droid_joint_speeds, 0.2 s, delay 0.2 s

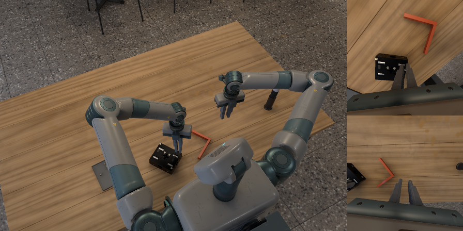R joints 93 64 -96 127 89 -87 -107, 473 -331 176, 0 0 -100, -17 -98 0, 21. L joints 103 2 -120 105 -74 59 55, 445 -60 94, -17 2 -99, -59 -80 8, 8. Torso joints 692. Base. Camera -162 278 1403, 50 -26 -83, -45 -90 1

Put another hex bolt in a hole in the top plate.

[0.00, 0.01, 0.00, 0.00, 0.00, 0.00, -0.01, 0.83, -0.04, -0.03, -0.02, -0.04, -0.01, 0.01, 0.02, 1.00, 0.000, 0.000, 0.000, 0.00]
